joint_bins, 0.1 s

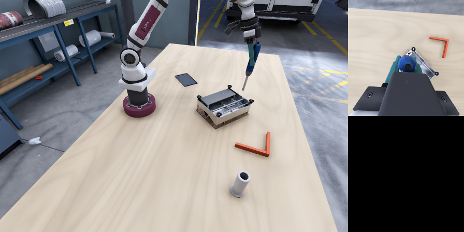R joints -21 30 75 -27 66 9, 507 159 263, 35 -1 -94, -4 -100 -1, 29. Camera 400 -648 591, -23 71 -66, 95 30 0

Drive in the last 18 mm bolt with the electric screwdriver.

135 133 120 134 130 107 1
